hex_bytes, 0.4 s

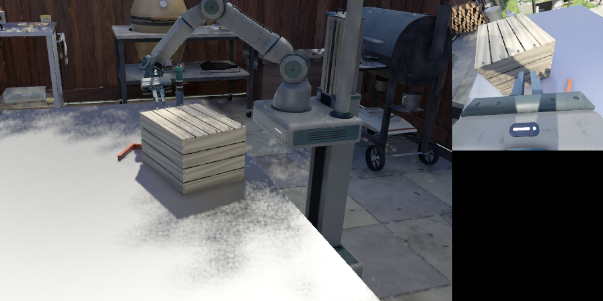R -239 472 1648, 26 44 -86, -96 6 -26, 13. Base. Camera 662, 1 37 93, 100 -2 0

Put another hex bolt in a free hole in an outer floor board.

4636A05C047A461AC3E19800800800
